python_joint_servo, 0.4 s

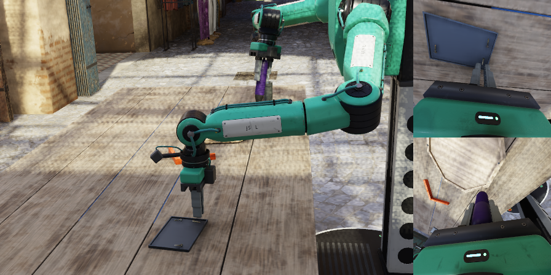R joints 77 38 -84 138 -108 87 -36, 382 -72 207, 14 19 -97, -69 -68 -24, 33. L joints 12 65 -13 79 66 -86 172, 494 659 37, 0 0 -100, -7 -100 0, 9. Torso joints 644. Base. Camera 268 1773 589, 17 -94 -31, -99 -16 -5
right.servo_j([1.344, 0.661, -1.468, 2.415, -1.894, 1.511, -0.620])
right.gripper.move(0.033)
left.servo_j([0.214, 1.139, -0.229, 1.385, 1.153, -1.499, 2.999])
left.gripper.move(0.009)
torso.move(0.644)
base.move(0.000, 0.000, 0.000)

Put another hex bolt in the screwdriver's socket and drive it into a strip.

right.servo_j([1.341, 0.655, -1.471, 2.410, -1.900, 1.509, -0.620])
right.gripper.move(0.023)
left.servo_j([0.212, 1.136, -0.231, 1.382, 1.152, -1.495, 2.990])
left.gripper.move(0.010)
